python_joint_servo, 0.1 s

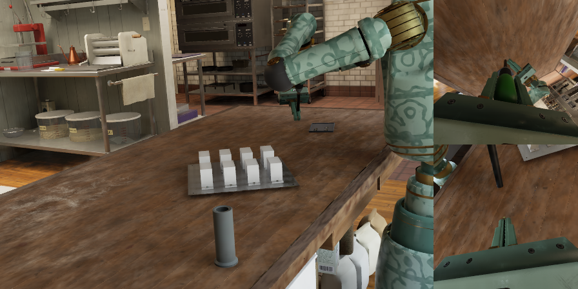R joints 71 30 -69 53 146 -112 111, 527 -185 86, -37 57 -73, 84 54 0, 2. L joints 76 18 -63 113 93 -102 -5, 459 -48 256, 27 -48 -83, 79 -39 48, 34. Torso joints 301. Base. Camera -202 1546 476, 52 -82 -25, -85 -52 -7
right.servo_j([1.237, 0.530, -1.205, 0.922, 2.544, -1.953, 1.931])
right.gripper.move(0.002)
left.servo_j([1.323, 0.316, -1.106, 1.979, 1.631, -1.778, -0.087])
left.gripper.move(0.034)
torso.move(0.301)
base.move(0.000, 0.000, 0.000)

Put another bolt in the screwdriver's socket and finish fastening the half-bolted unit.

right.servo_j([1.216, 0.530, -1.194, 0.946, 2.537, -1.899, 1.949])
right.gripper.move(0.000)
left.servo_j([1.259, 0.276, -1.122, 1.933, 1.509, -1.721, -0.125])
left.gripper.move(0.001)
